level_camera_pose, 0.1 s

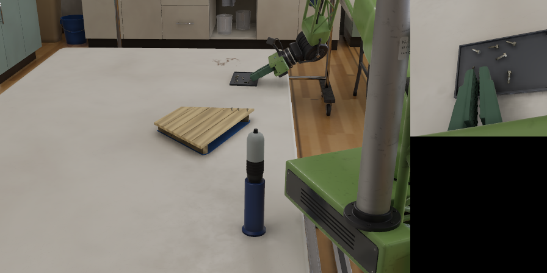R 146 606 1922, -86 50 5, 5 0 100, 6. Base. Camera 1381, -1 39 92, 100 2 0
R536652730414550505505500600006 B500500500

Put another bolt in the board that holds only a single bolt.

R536648728416554505506500600000
